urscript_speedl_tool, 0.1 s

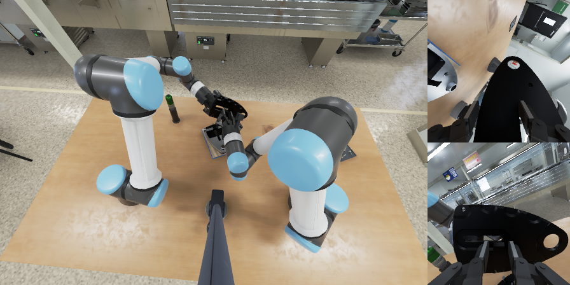R 64 629 495, -10 18 98, 90 43 1, 32. L 36 657 541, 70 20 -69, 45 -87 21, 63. Camera 846, 0 88 48, 100 0 0

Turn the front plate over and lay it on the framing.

speedl(in_tool([0.000, 0.000, 0.000, 0.01, 0.00, 0.08]), a=5) # right
rq_move(255) # right
speedl(in_tool([0.000, 0.000, 0.000, 0.00, 0.00, 0.00]), a=5) # left
rq_move(96) # left
